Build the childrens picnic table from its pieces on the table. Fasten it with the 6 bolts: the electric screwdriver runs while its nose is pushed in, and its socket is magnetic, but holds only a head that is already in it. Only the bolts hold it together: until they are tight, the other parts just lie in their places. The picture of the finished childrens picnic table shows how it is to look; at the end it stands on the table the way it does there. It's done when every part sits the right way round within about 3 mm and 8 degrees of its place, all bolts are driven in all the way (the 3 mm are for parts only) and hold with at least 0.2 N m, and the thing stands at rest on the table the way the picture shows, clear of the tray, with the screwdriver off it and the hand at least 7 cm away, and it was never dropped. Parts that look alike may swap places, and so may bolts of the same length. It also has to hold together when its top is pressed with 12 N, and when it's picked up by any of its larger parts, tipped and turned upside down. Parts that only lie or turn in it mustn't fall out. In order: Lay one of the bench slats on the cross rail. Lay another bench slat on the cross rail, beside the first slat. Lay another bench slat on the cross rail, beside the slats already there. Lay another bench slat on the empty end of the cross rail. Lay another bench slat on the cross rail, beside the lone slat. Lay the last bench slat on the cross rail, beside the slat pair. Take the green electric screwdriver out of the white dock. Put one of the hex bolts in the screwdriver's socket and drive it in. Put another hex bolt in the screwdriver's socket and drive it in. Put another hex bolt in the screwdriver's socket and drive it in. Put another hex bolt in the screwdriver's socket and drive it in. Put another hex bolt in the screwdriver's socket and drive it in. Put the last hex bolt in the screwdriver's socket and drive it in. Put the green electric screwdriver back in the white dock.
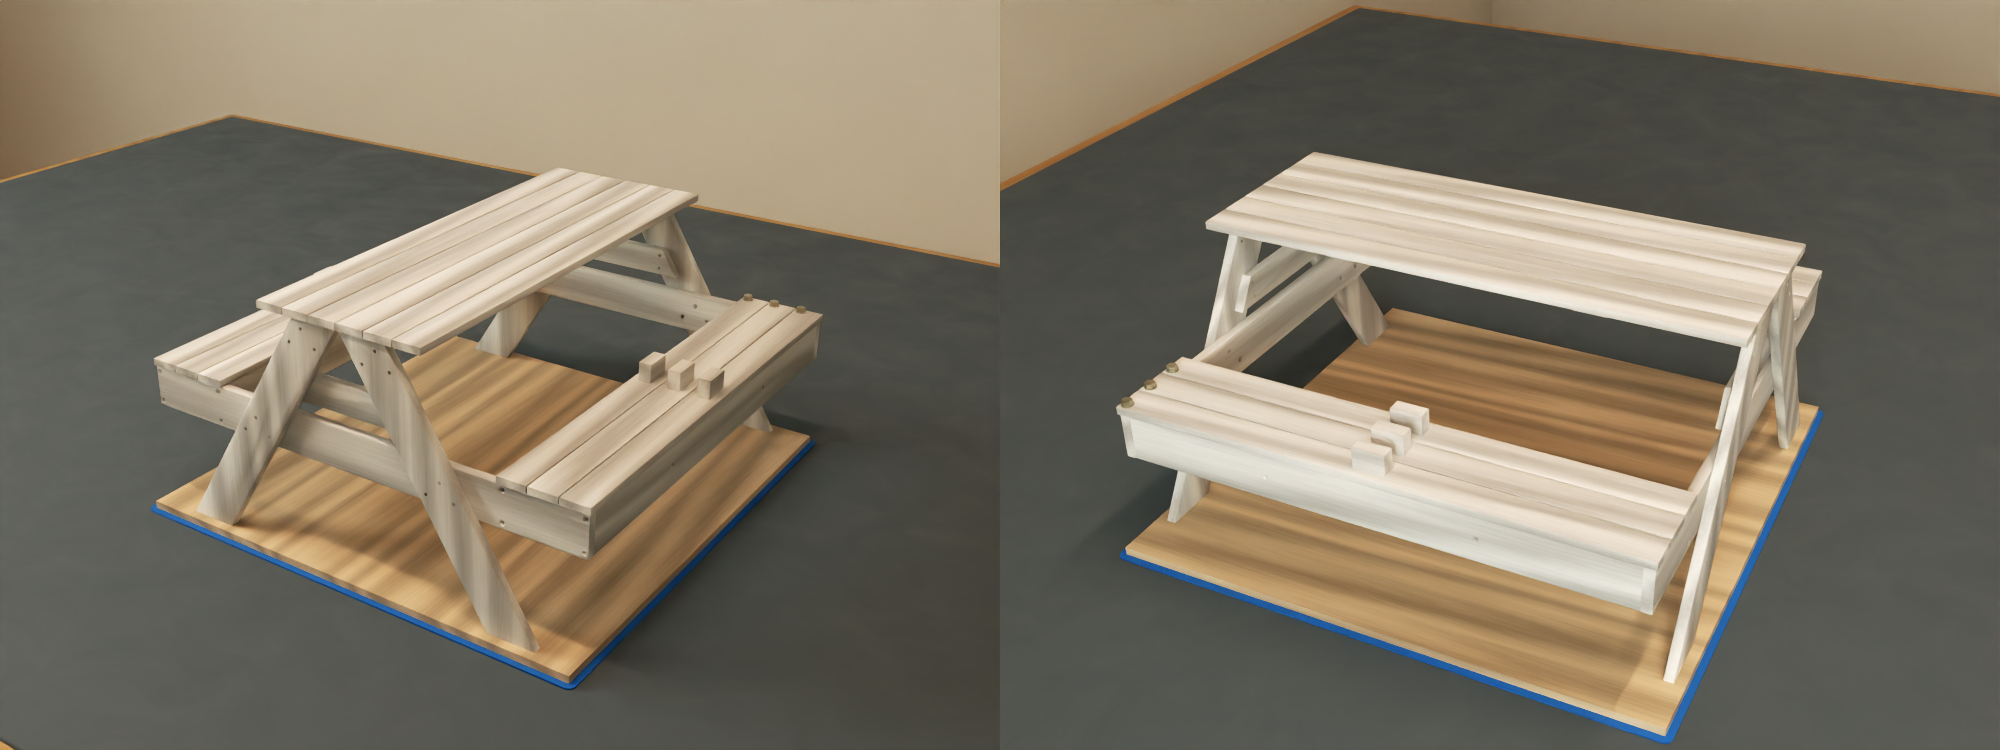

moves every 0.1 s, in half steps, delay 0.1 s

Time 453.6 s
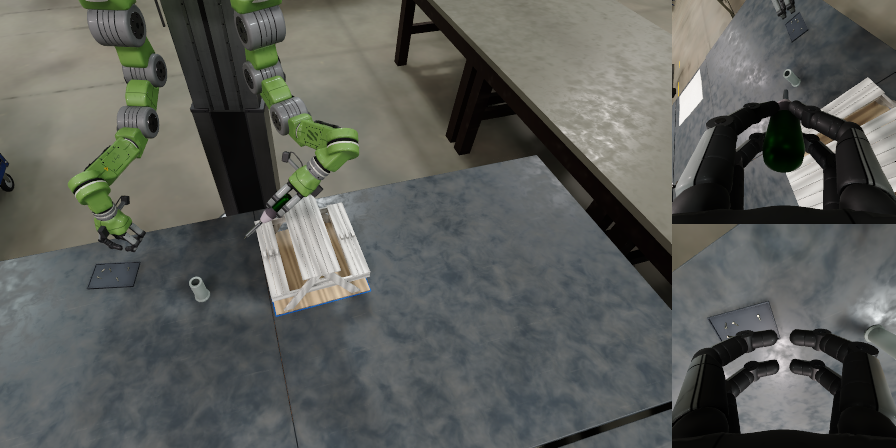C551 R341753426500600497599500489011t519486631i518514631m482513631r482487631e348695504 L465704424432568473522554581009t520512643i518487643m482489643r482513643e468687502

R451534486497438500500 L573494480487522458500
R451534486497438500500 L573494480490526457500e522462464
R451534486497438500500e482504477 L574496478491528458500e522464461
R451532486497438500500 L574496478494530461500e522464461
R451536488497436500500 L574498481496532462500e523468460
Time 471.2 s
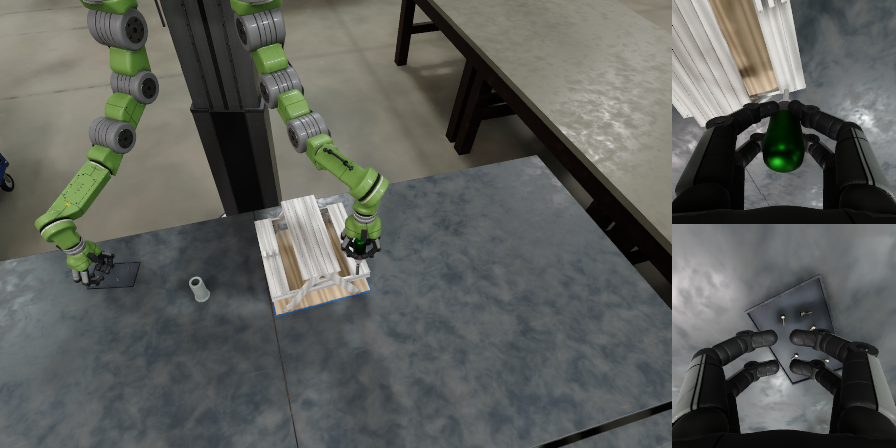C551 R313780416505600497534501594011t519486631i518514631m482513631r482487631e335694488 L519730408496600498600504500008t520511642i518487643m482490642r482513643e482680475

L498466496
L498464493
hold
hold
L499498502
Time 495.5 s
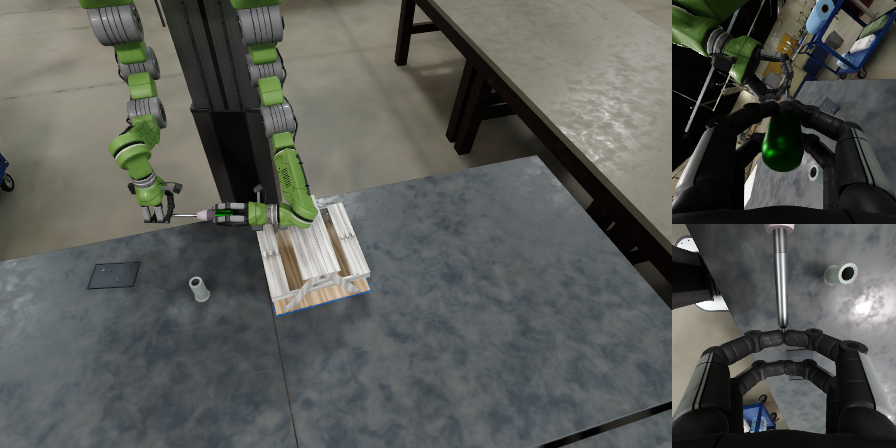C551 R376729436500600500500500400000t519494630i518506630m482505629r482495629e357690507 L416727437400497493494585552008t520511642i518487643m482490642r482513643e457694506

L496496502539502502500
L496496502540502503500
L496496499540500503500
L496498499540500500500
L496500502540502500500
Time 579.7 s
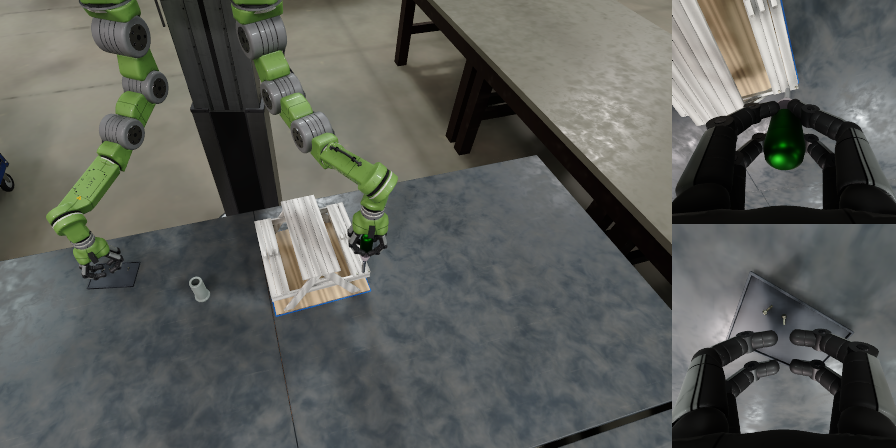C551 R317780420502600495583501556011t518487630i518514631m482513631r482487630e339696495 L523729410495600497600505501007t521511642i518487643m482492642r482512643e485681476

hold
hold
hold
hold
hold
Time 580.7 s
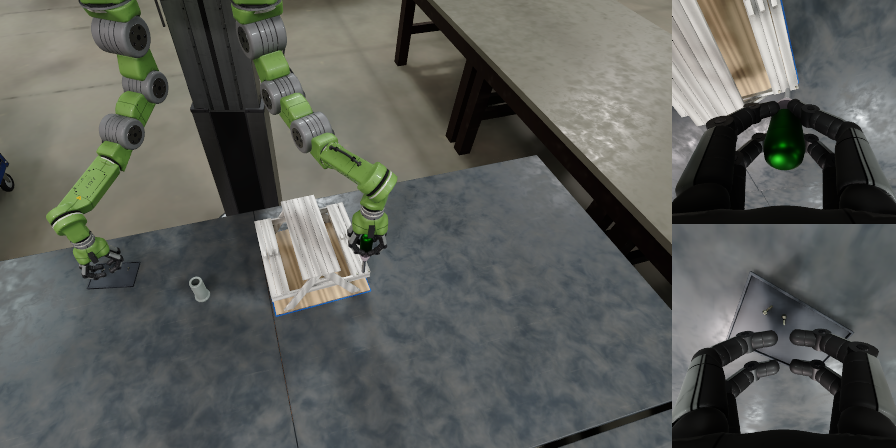C551 R317780421502600495583501556011t518487630i518514631m482513631r482487630e339696495 L523729410495600496600505501007t521511642i518487643m482492641r482512643e485681476

L499518504
hold
hold
hold
hold
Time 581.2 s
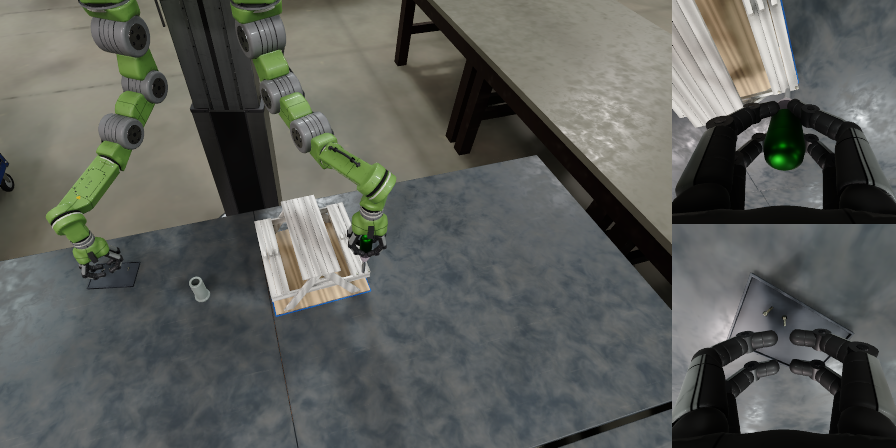C551 R317780421503600495583501556011t518487630i518514631m482513631r482487630e338696494 L523730410496600496600504501007t521511642i518487643m482492641r482512642e485681476

L498516503
hold
hold
hold
hold
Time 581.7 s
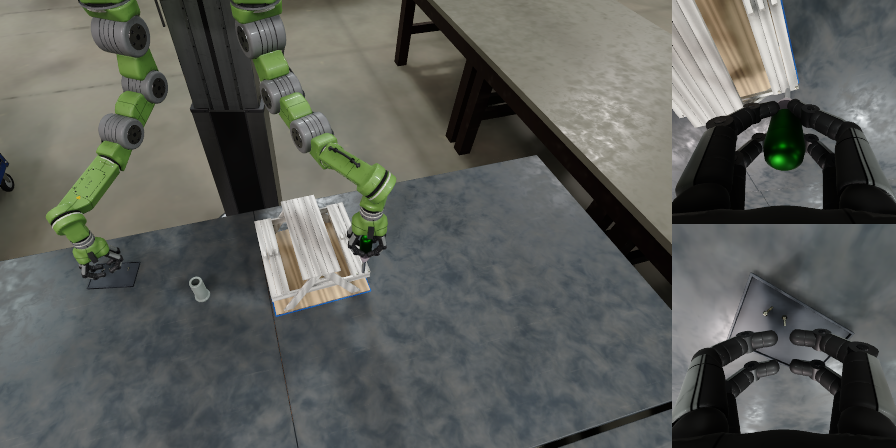C551 R317780421503600495583501556011t518487630i518514631m482513631r482487630e338696494 L523730410496600496600504501007t521511642i518487643m482492641r482512643e485681476

L499516504
hold
hold
hold
hold
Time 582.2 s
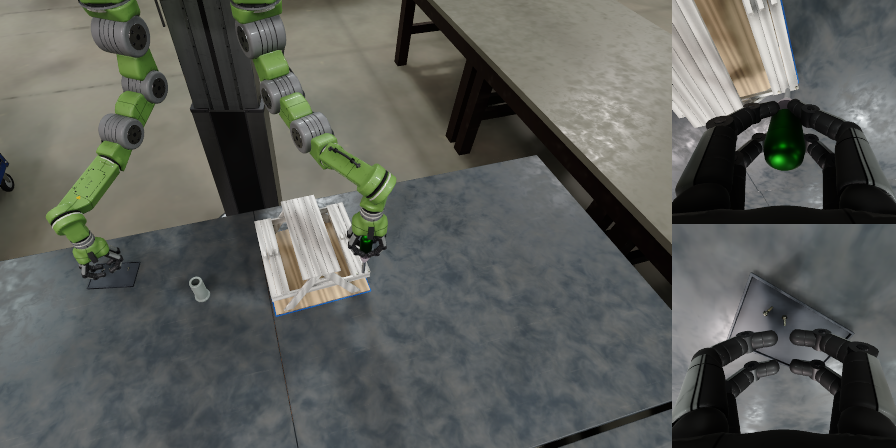C551 R317780421503600495583501556011t518487630i518514631m482513631r482487630e338696494 L523730410496600496600505501007t521511642i518487643m482492641r482512643e485681476

L498516506
hold
hold
hold
hold
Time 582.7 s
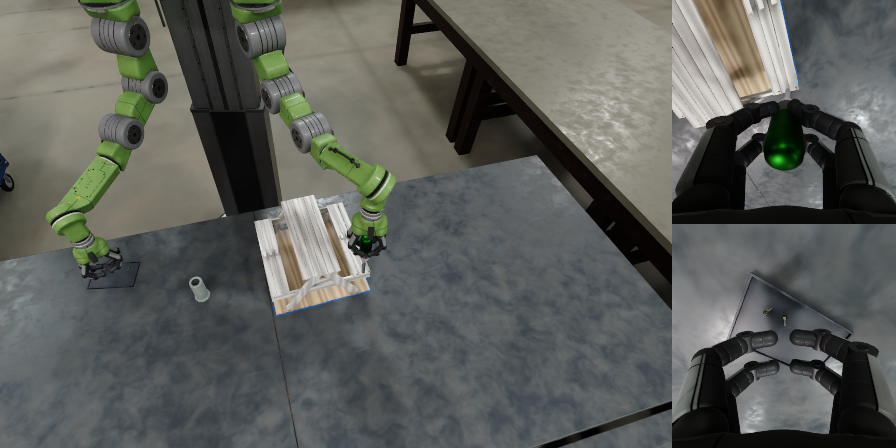C551 R317780421503600495583501556011t518487630i518514631m482513631r482487630e339696494 L523730410496600496600504501007t521511642i518487643m482492641r482512642e485682476

hold
hold
hold
hold
hold
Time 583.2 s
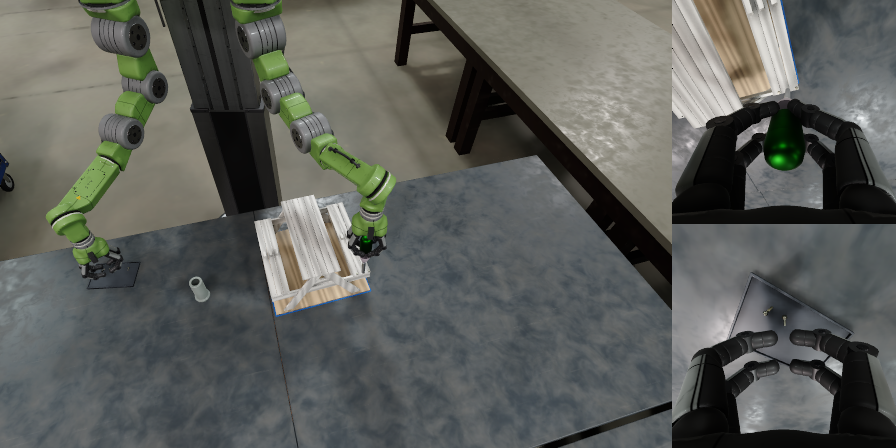C551 R317780421503600495583501556011t518487630i518514631m482513631r482487630e339696494 L523730410496600496600504501007t521511642i518487643m482492641r482512642e485682476

hold
hold
hold
L499514504
hold
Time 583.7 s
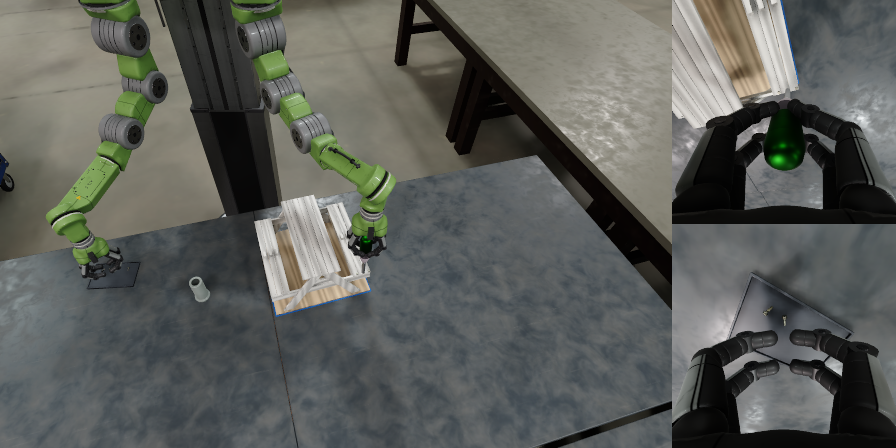C551 R317780421503600495583501556011t518487630i518514631m482513631r482487630e339696494 L523731410496600496600505501007t521511642i518487643m482492641r482512642e485682476

hold
L498514506m500520488
L499516504
hold
hold
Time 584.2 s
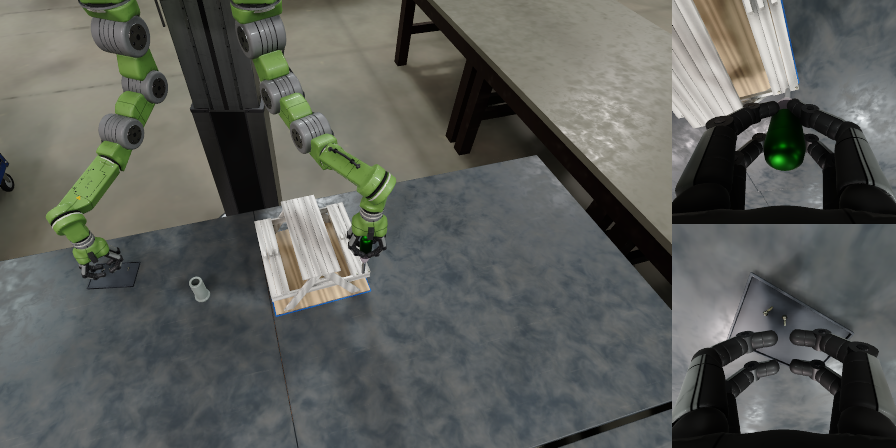C551 R317780421503600495583501556011t518487630i518514631m482513631r482487630e339696495 L523731410496600496600505501007t522510642i518487643m482493641r482512643e485682476

L498516506
hold
L498518506
hold
L498512506
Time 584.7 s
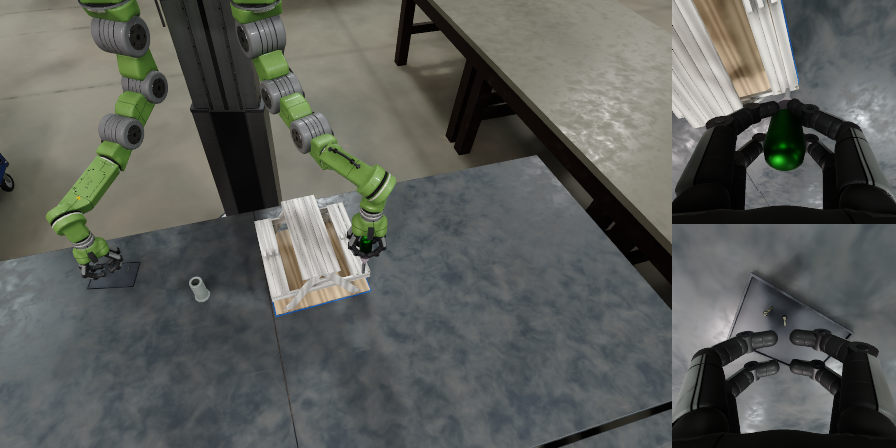C551 R317780421503600495583501556011t518487630i518514631m482513631r482487630e338696494 L523731410496600496600504501007t522510642i518487643m482493641r482512642e485682476

L498508506
L499502504
L499496504
L499492504
L499486504
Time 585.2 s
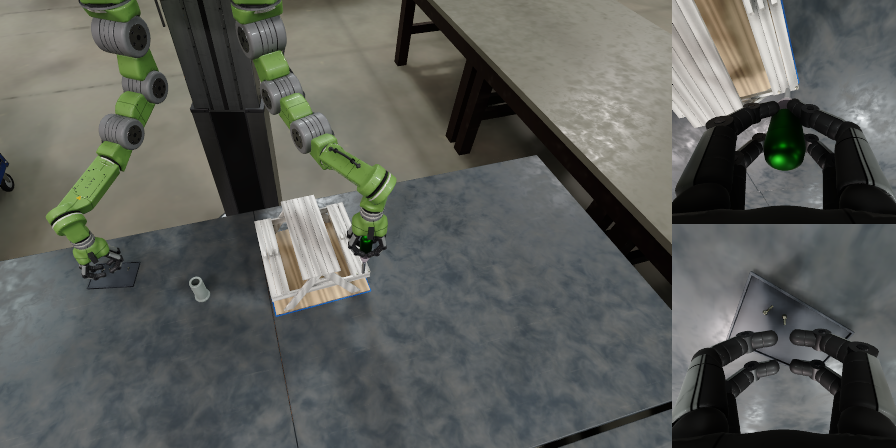C551 R317780420502600495583501556011t518487630i518514631m482513631r482487630e339696495 L523730410495600496600505501007t522510642i518487643m482493641r482512643e485682476

L498478499
L498468493
L496470495
hold
hold
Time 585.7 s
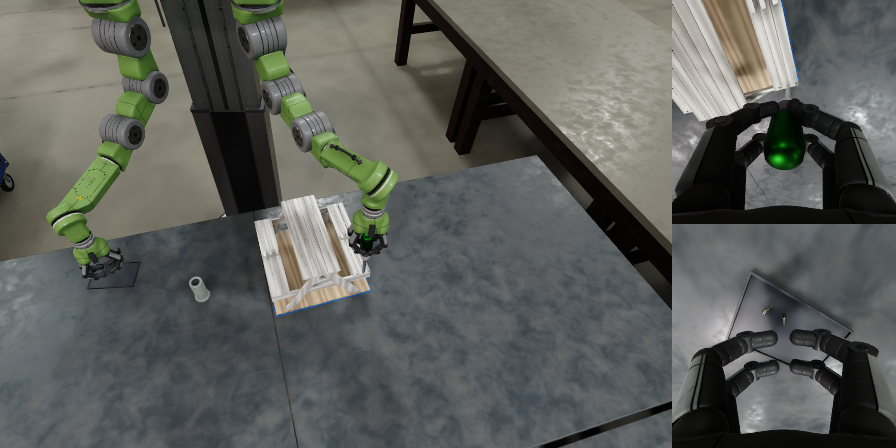C551 R317779420502600495583501556011t518487630i518514631m482513631r482487630e339696495 L523726409495600497600505501007t522510642i518487643m482493641r482512643e485679475

L499496502
hold
hold
hold
hold
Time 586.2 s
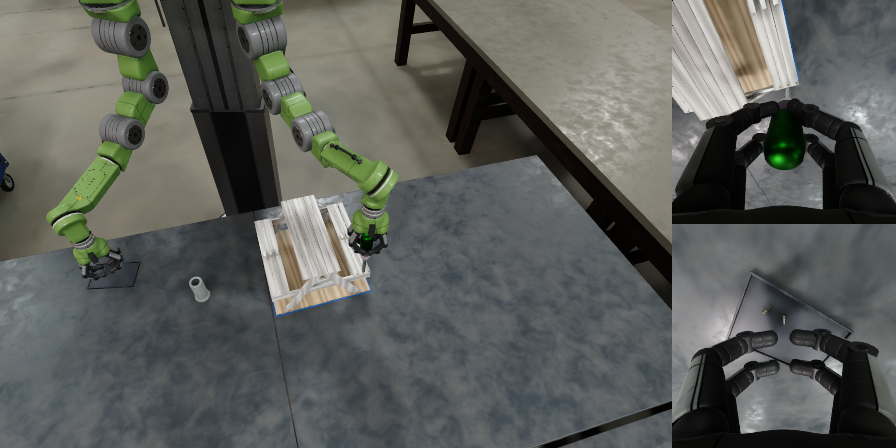C551 R317780420502600495583501556011t518487630i518514631m482513631r482487630e339696495 L523726409495600497600505501007t522510642i518487643m482493641r482512643e485678475

hold
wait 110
R499506502500498500500
R500520503500494500500
R502530504500492500500
R500530503498494499500
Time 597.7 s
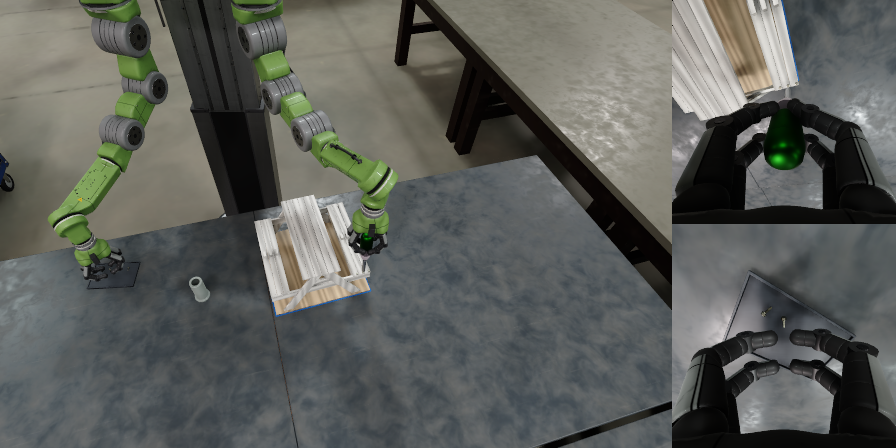C551 R317782421503600495581501558011t518487630i518514631m482513631r482487630e338697494 L523726409495600497600505501007t522510642i518487643m482493641r482512643e485678475

R500526503498496499500
R499518504
R499510504
hold
R499500502
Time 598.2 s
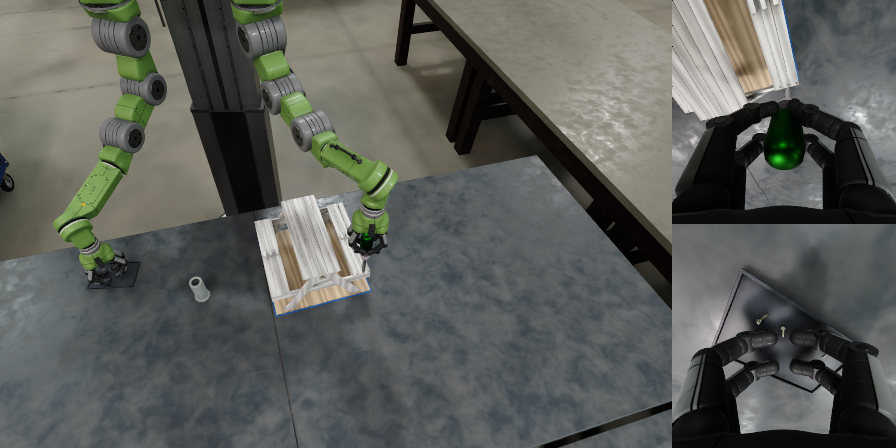C551 R318788421503600495580501560011t518487630i518514631m482513631r482487630e338698493 L523726409495600497600505501007t522510642i518487643m482493641r482512643e485678475

hold
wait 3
R499502504
R499506504
R500508503
R499506502
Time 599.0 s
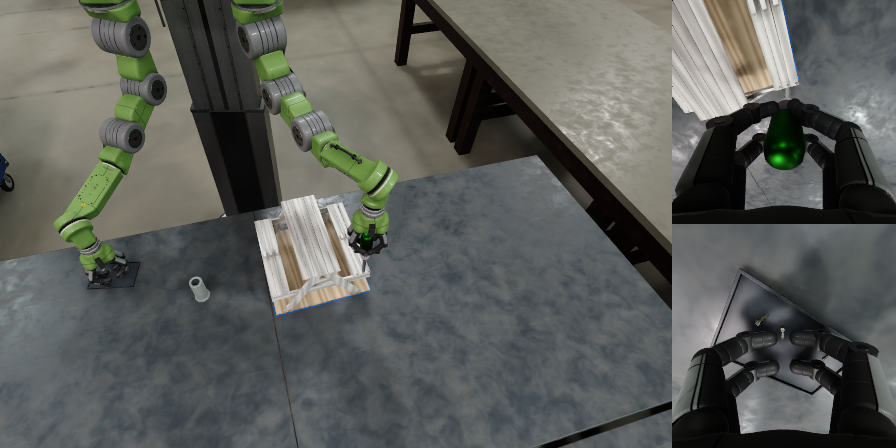C551 R318788421503600495580501560010t518487630i518513630m482513631r482487630e338699493 L523726409495600497600505501007t522510642i518487643m482493641r482512643e485678475

R499506502
Rt500499501
hold
Rm500499500
Rt500501500i500497499m500496498r500504498
Rt500503499i500494498m500493497r500507497
R500506503m500493497
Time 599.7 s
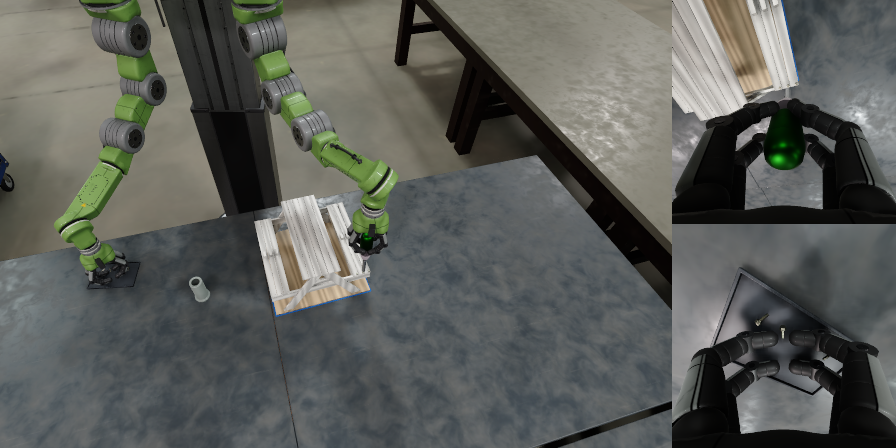C551 R318788421503600495580501560009t518488629i518512629m482512630r482488630e338699493 L523726409495600497600505501007t522510642i518487643m482493641r482512643e485678475

R499506504t500503499i500495498
Ri500498500
R499506504t500500502i500500501m500501501r500499501
Ri500502502m500502501
Rt500498502i500503502m500503501r500498501
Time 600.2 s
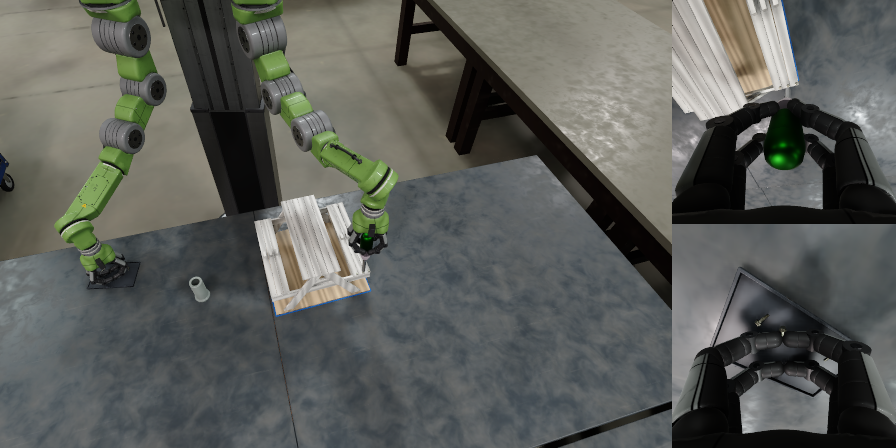C551 R318789421503600495580501560000t518491628i518507627m482507628r482492628e338699493 L523726409495600497600505501007t522510642i518487643m482493641r482512643e485678475

Rt500498502i500503502r500498501
R500508503m500502501
Ri500503503
R499506504t500501503i500500503m500498501r500502501
Rt500502503i500499503m500497501r500503501
Ri500498503m500496501r500504501
Rt500503502m500496501r500504501
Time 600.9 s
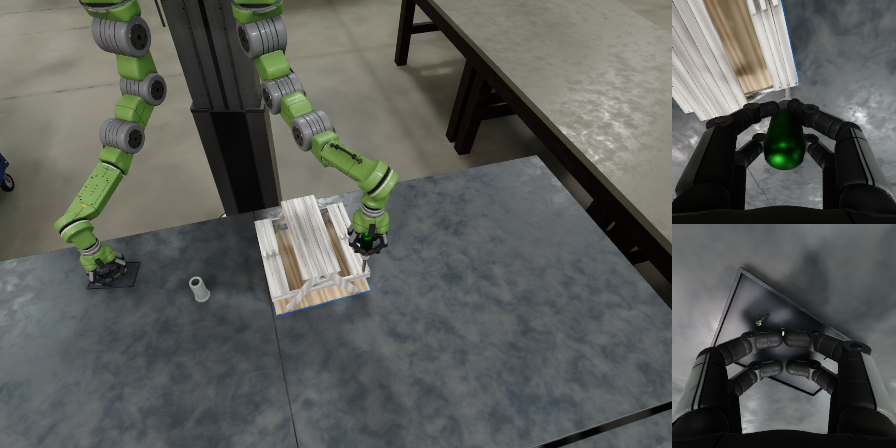C551 R317789421502600495580501560000t518492629i518507629m482509630r482492630e338699493 L523726409495600497600505501007t522510642i518487643m482493641r482512643e485678475

Rt500499500i500499500m500499499r500501499
R501508506t500501499i500497498m500496497r500504497
Rt500502498i500495497m500495495r500505495
R499506504t500503499m500494496r500506496
Rm500495497r500505497
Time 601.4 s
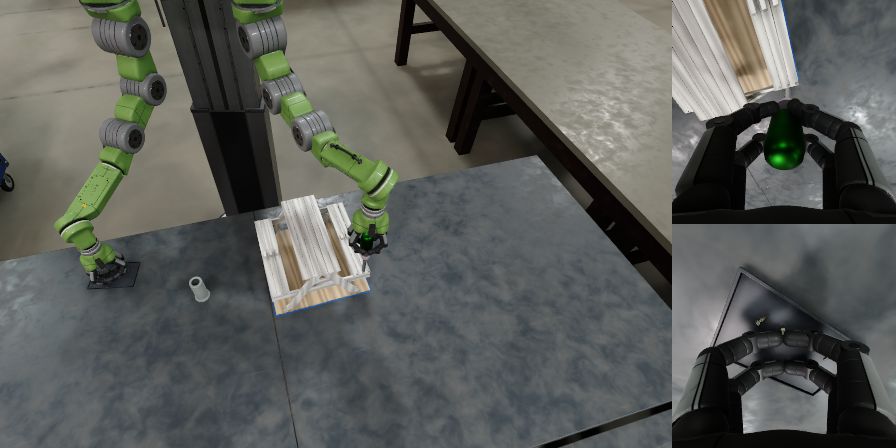C551 R318789421502600495580501560000t518492629i518507629m482506630r482494630e338699493 L523726409495600497600505501007t522510642i518487643m482493641r482512643e485678475

hold
hold
Re505552514
hold
R499504504
R499502504
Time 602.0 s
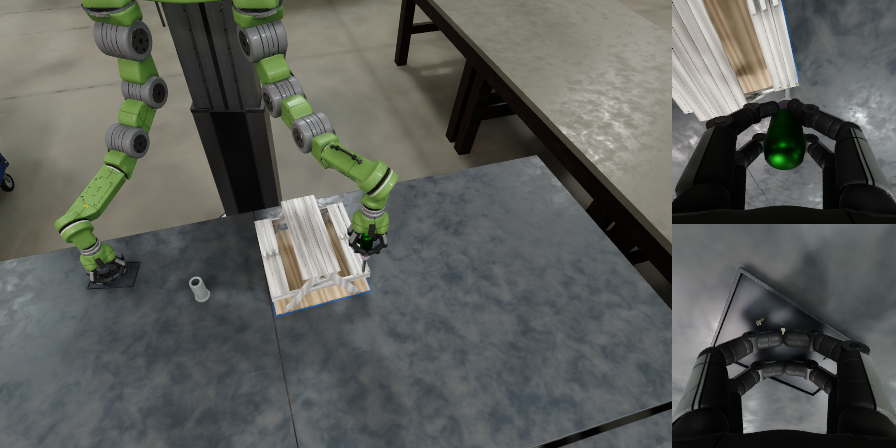C551 R318789421502600495580501560000t518493629i518507629m482506629r482494629e339705495 L523726409495600497600505501007t522510642i518487643m482493641r482512643e485680475

hold
R499498504
R499494504
R498488503t500503499i500495498
R499484502
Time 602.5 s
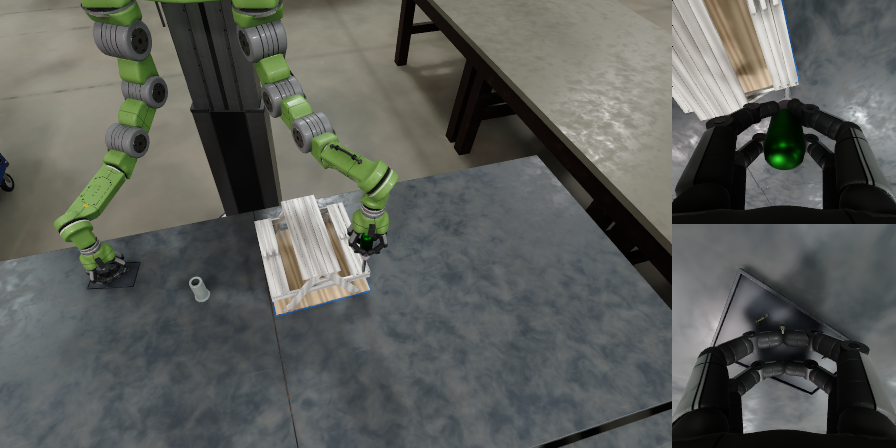C551 R318788421503600495580501560000t518493629i518506629m482506629r482494629e339705495 L523726409495600497600505501007t522510642i518487643m482493641r482512643e486679475

R499480502t500504498m500495498r500505498
hold
hold
Rm500494497r500506497
R499498502
hold
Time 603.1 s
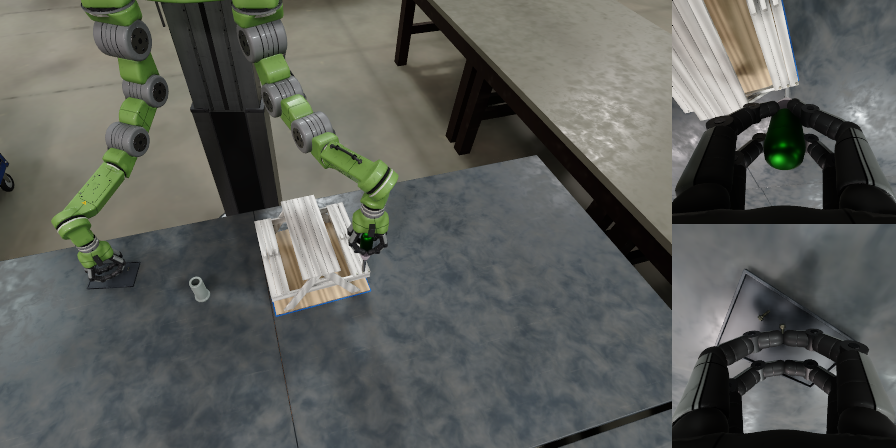C551 R318785421503600495580501560000t518493630i518506630m482506630r482494630e339705496 L523726409495600497600505501007t522510642i518487643m482493641r482512643e485679475

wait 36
R502486504t500509495i500488493m500488493r500512493 L499482502
R506468505t500514490i500481486m500480486r500520486 L500462503
R515458506500510500500t500516487i500478482m500477482r500522482 L498438503496498505500
R524460508502526501500t500516487i500476482r500523482 L492420507490498513500
R536460509502542501500 L473420512486498519500
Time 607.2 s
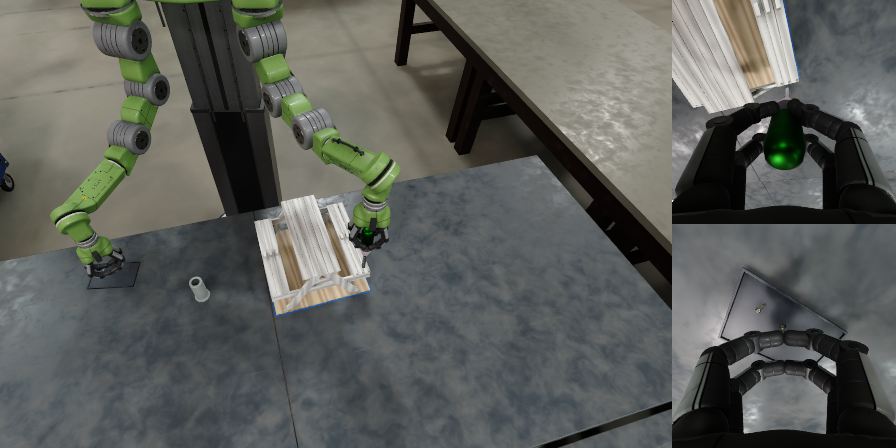C551 R320779422503600495583501556000t518494630i518507630m482506630r482494630e340704498 L523718408493600495600507501007t522510642i518487643m482493641r482512643e486676474

R544456511501552498500 L444434521484500525500e489466534
R550454513501558498500e520496517 L420460527484500528500
R553452512503560500500 L408478529483498530500
R554458515503560500500 L402498531484498535500
R555452514501560498500i500476481 L402496531484500538500
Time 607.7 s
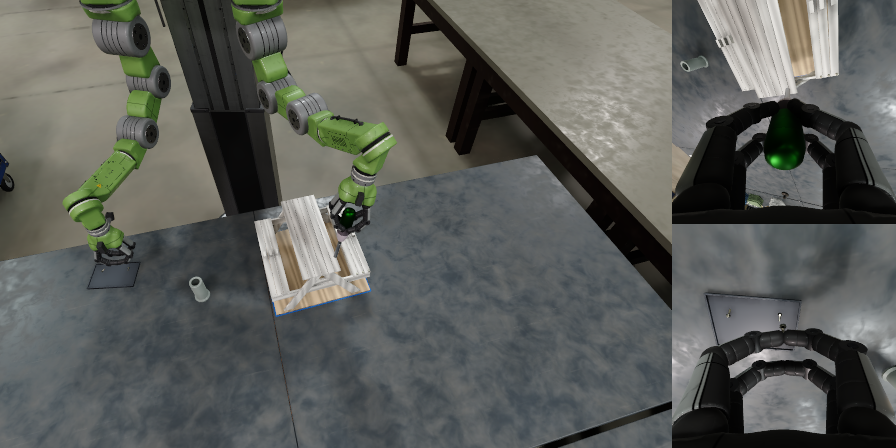C551 R332768424499600495599501511000t518494630i518506630m482505629r482495629e345703503 L506706413472594480596528500007t522510642i518487643m482493641r482512643e482671484

R555452514501560498500 L402500531484502541500
R553450512503560500500 L402502531486502542500
R553452512504562498500 L402502531488502543500
R554450511502562497500 L401500529488504546500e473538540
R554450511501560498500e512486497 L402498527491506548500e476546532
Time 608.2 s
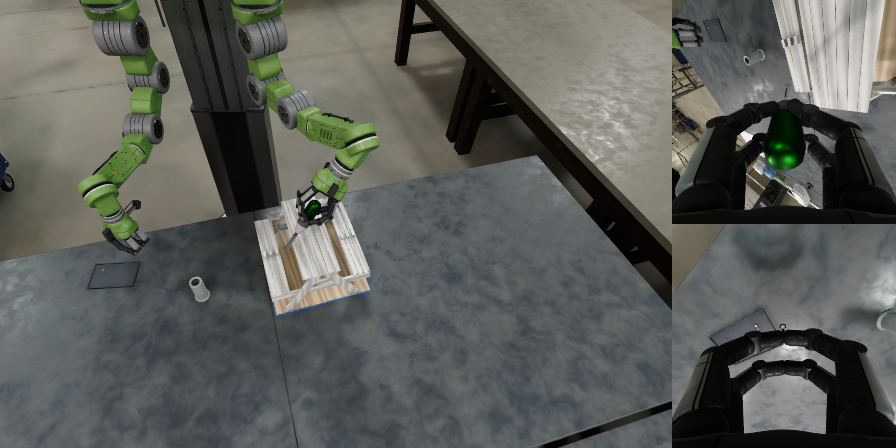C551 R346755427498600497591501458000t518494630i518506630m482505629r482495629e349702506 L481706420443576468581559493007t522510642i518487643m482493641r482512643e473678499

R555452514501560498500 L402500527496506549500e477548528
R555450514501560498500 L401500529498508549500
R552452517502560497500 L400504530501510548500
R554448515502560497500 L401502529504512548500
R554450515502562497500e513476492 L401504529507514548500
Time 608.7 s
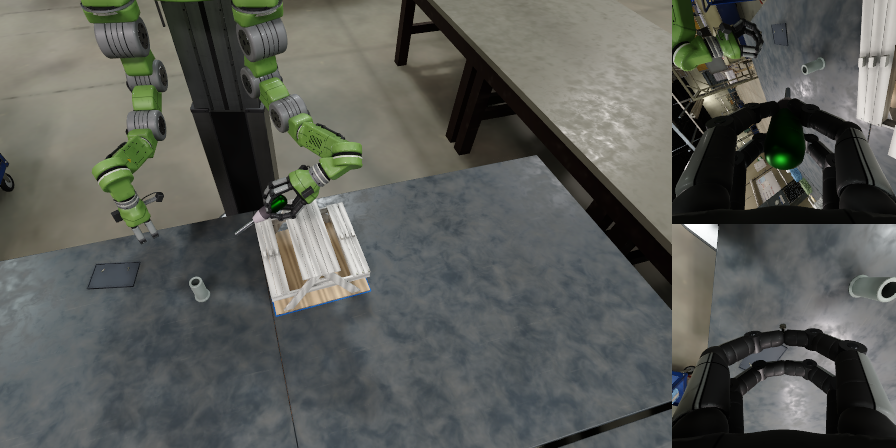C551 R360743431498600499557500418000t518494630i518506630m482505629r482495629e353700506 L456706426416546471551585487007t522510642i518487643m482493641r482512643e466688507

R555452514501560498500e515468494 L400512527508514546500e474530515
R555452514501558498500e515464496 L402524527510516543500
R548460516501552498500 L420552523513516540500
R539462512500544497500 L449574514514516538500
R526478509501530498500 L460586507515516534500
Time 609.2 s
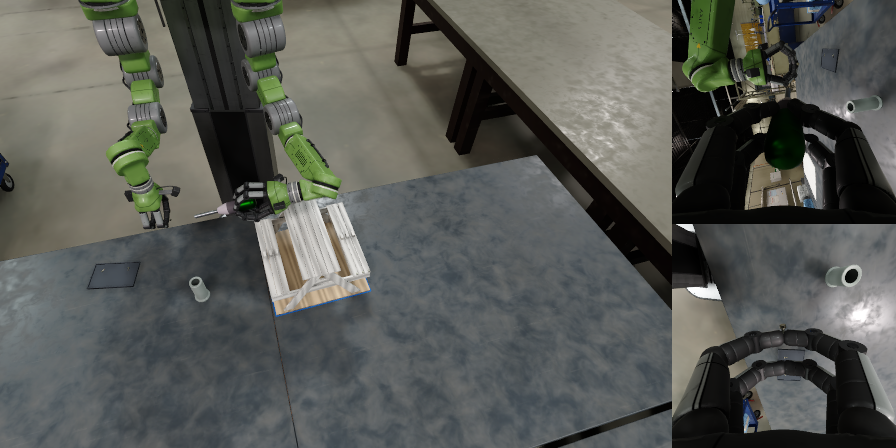C551 R374731434499600500510500400000t518494630i518506630m482505629r482495629e356693505 L434713432402514486515599491007t522510642i518487643m482493641r482512643e460693510

L456572502516516529500
R500498503 L447548500512512521500
L446522502507506510500
L458506506
L478498506
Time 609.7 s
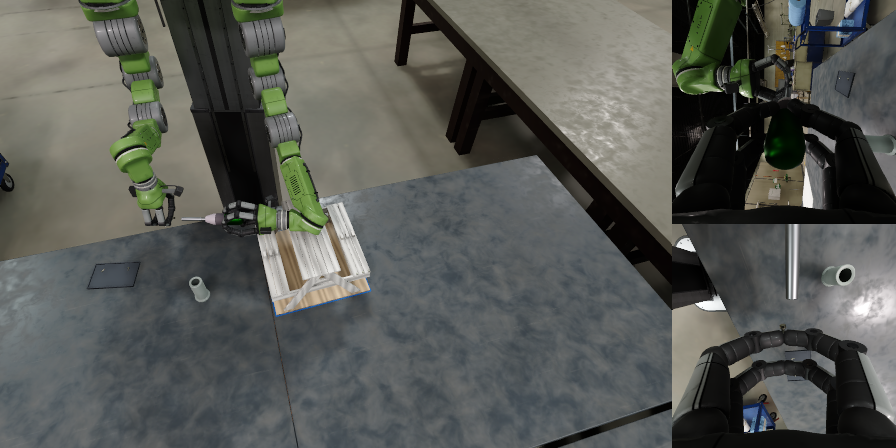C551 R376729435500600501501501400000t518494630i518506630m482505629r482495629e357692505 L422726432400495497495600501007t522510642i518487643m482493641r482512643e460699502

hold
hold
Ri500476480
hold
Rt500516488
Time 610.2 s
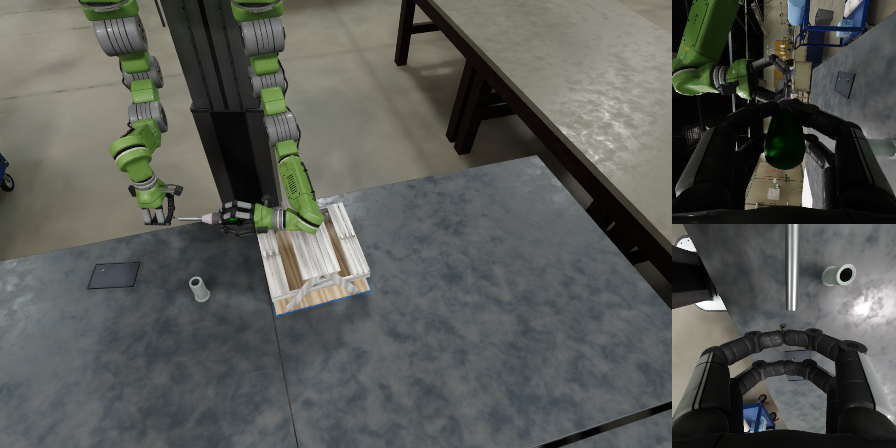C551 R376729435500600501501501400000t518494630i518506630m482505629r482495629e357692505 L421726433400496496496600501007t522510642i518487643m482493641r482512643e459699502

hold
L499498504499500502500
hold
hold
hold
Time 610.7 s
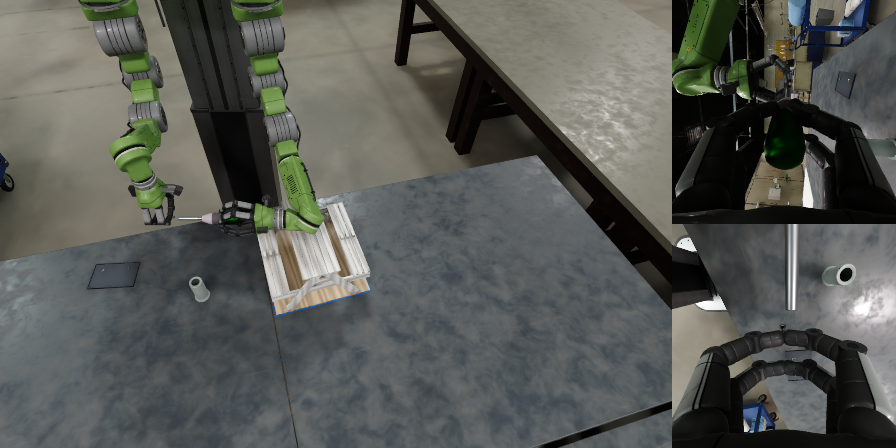C551 R376729435500600501501501400000t518494630i518506631m482505629r482495629e357692505 L421726433400495496495600500007t522510642i518487643m482493641r482512643e459700502

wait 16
Ri499476479
Ri499476479
Ri499476479
Ri499476479
Ri499476479
Ri499476479
Ri499476479
Ri499476479
Ri499476479
Ri499476479
Rt501515488i499476479
Ri499476479
Ri499476479
Ri499476479
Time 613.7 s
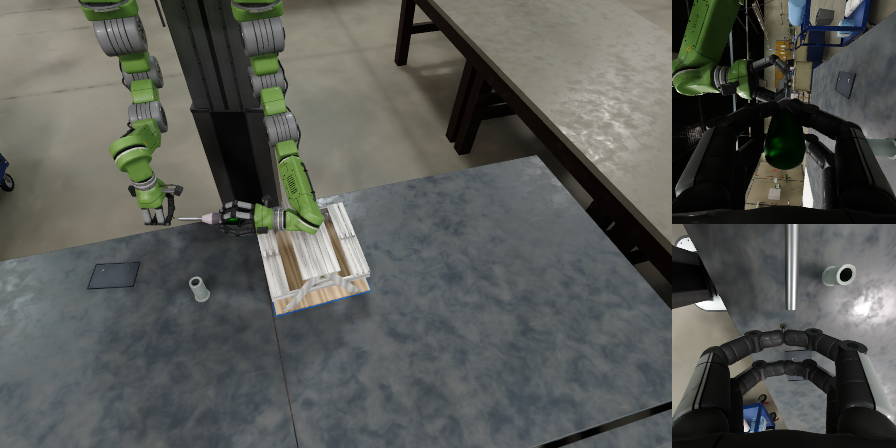C551 R376729435500600501501501400000t519494630i518506630m482505629r482495629e357692505 L421726433400495496495600500007t522510642i518487643m482493641r482512643e459700502

Ri499476479
Rt499515489i499476480m500478484r500522484
Rt499514489i499477480m500479484r500521484
Rt499514490i499477481m500479485r500521485
Rr500520485
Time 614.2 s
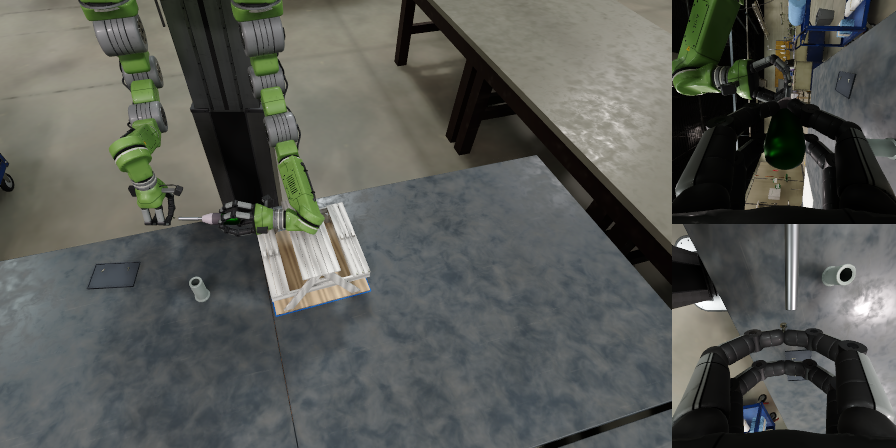C551 R376729435500600501501501400000t519494630i518506631m482505629r482495629e357692505 L421726433400495496495600500007t522510642i518487643m482493641r482512643e459700502

Ri499478481m500480485
Rt500513490
Ri500478482
Rm500480486r500520486
L498498503
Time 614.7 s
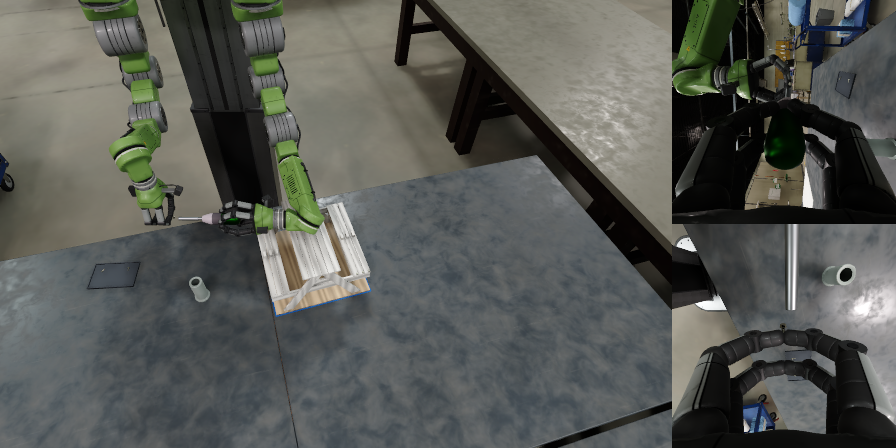C551 R376729435500600501501501400000t519494630i518506631m482505629r482495629e357692505 L421726433400495496495600500007t522510642i518487643m482493641r482512643e459700502

Rt500513491 L494500508
L490502513
L489504514500498500500
L489504512499498502500
L487502510500498503500
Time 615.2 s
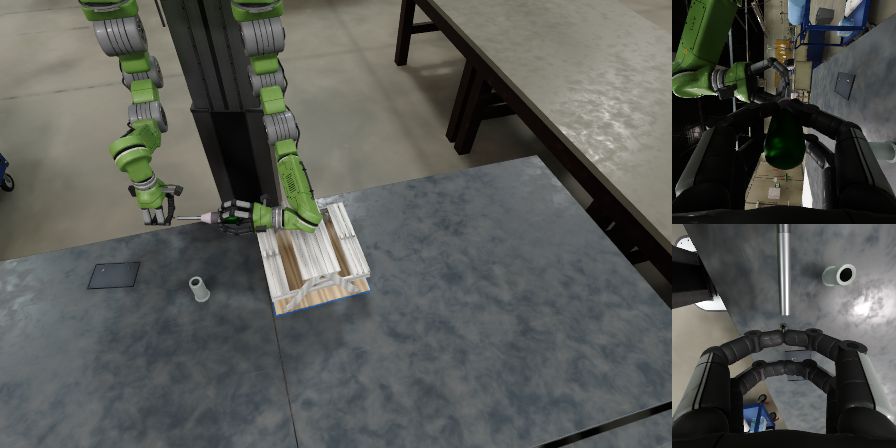C551 R376729435500600501501501400000t519494630i518506631m482505629r482495629e357692505 L419727435400495495495600501007t522510642i518487643m482493641r482512643e458700504

L487500508
L489498504
L492498501
L494498501
L493498502504500501500
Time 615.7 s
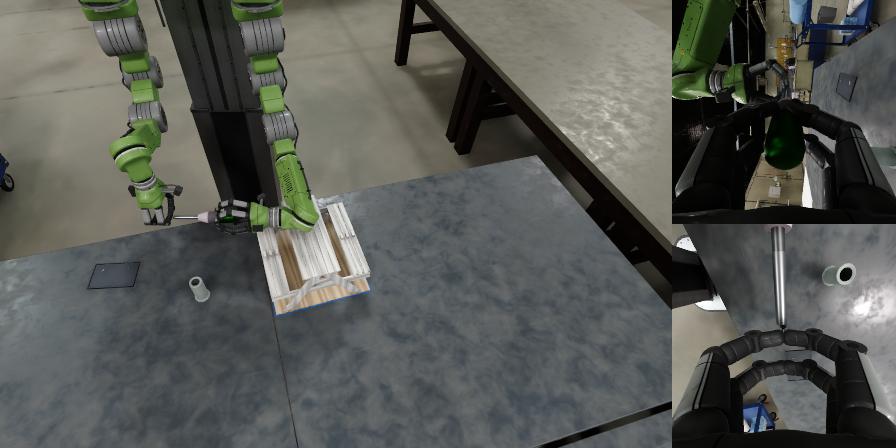C551 R376729435499600501501501400000t519494630i518506631m482505629r482495629e357692505 L417728435400494495494600501007t522510642i518487643m482493641r482512643e457701506

L495496504517500500500
L495496504532500501500
L496498502537500500500
L496500502540500500500
L497500500540500500500
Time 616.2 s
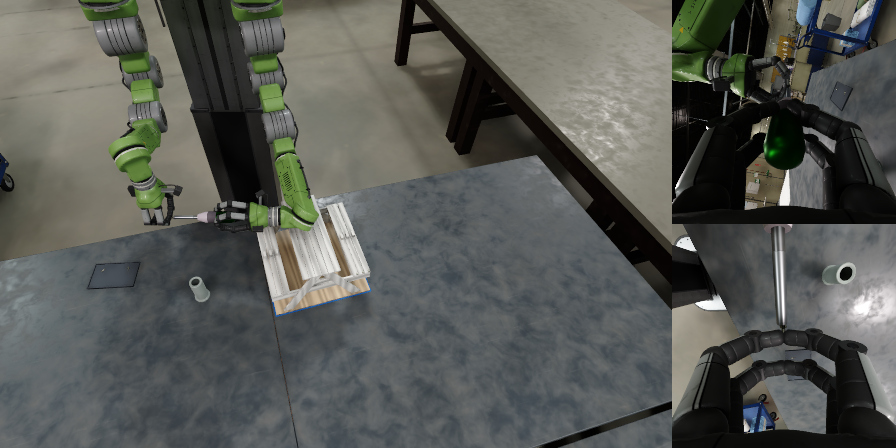C551 R376729435499600501501501400000t519494630i518506631m482505629r482495629e357692505 L417727435400495494494597522007t522510642i518487643m482493641r482512643e457700507

L496500502542500501500
L496498502539502502500
L496498505539502502500
L496496505540500500500
L495496504540500500500
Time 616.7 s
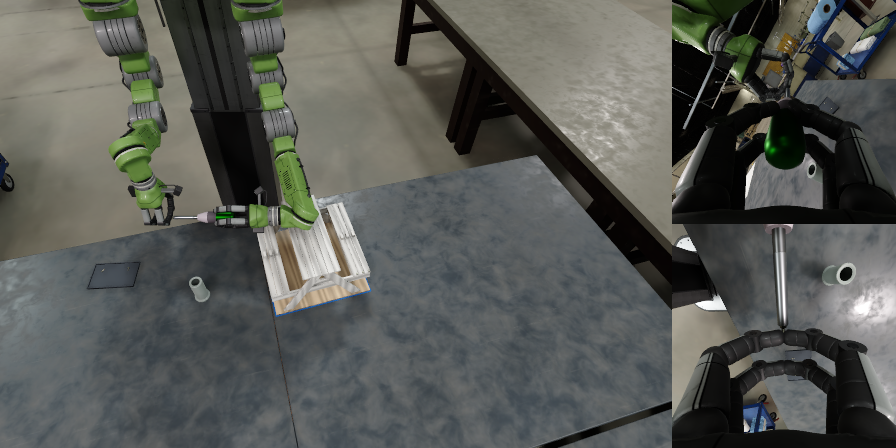C551 R376729435500600501501501400000t519494630i518506631m482505629r482495629e357692505 L416728435400497493493584554007t522511642i518487643m482493641r482512643e457699507

L496496502539500502500
L497498500539502502500
Ri500478481 L498498499539502502500
L498498499539502502500
L499500502540500500500e502484491
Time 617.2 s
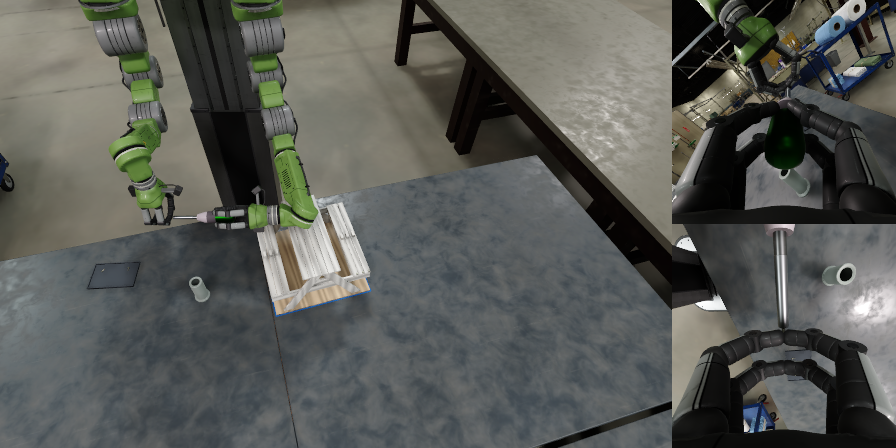C551 R376729435500600501501501400000t519494630i518506631m482505629r482495629e357692505 L416728435400499492493560579007t522511642i518487643m482493641r482512643e457697507

L498500503540500500500
L499500504539500502500e501496498
Rt500511492i500480483m500482487r500518487 L499500504539500502500
L499496504540500500500
Rt500512492i500479482 L498496503540500500500
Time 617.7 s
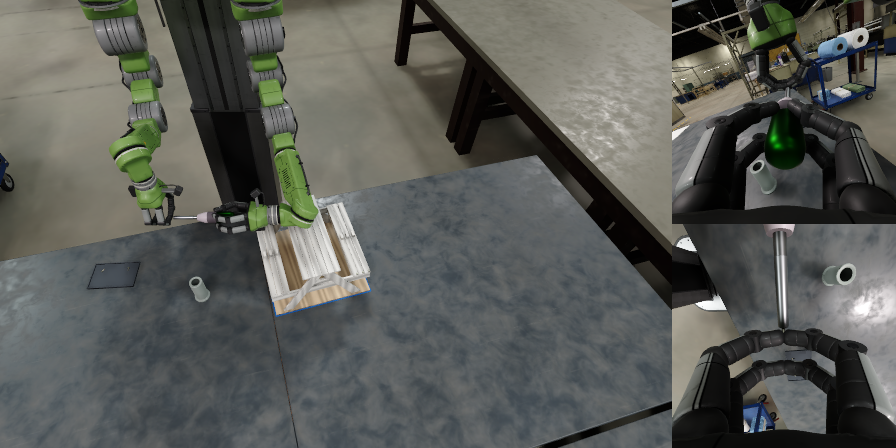C551 R376729435500600501501501400000t519494630i518506631m482505629r482495629e357692505 L416728435400501492493529595007t522511642i518487643m482493641r482512643e457695506

Rm500481486r500519486 L499498502539500502500e500500497
Ri500478481m500480486 L499498502539502502500
L499498502539502502500e500508497
Rt500511493i500480483m500483488r500517488 L499496502534500501500
Rt500508495i500484487m500486491r500514491 L499498502520500500500
